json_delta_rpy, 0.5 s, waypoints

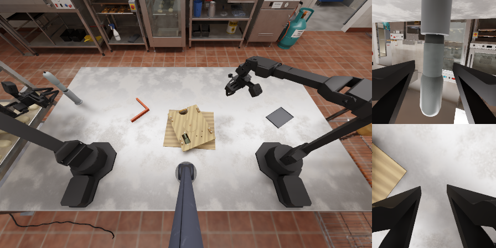R 396 -242 902, 13 11 -99, 64 -77 0, 30. L 417 741 907, 90 -41 -17, 41 91 0, 44. Head 0 60. Camera -93 0 1412, 50 0 -87, 0 -100 0

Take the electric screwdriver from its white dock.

{"left": {"position": {"x": 42.4, "y": -20.9, "z": -9.0}, "rotation": {"roll": 0.2, "pitch": 0.6, "yaw": -0.4}}}
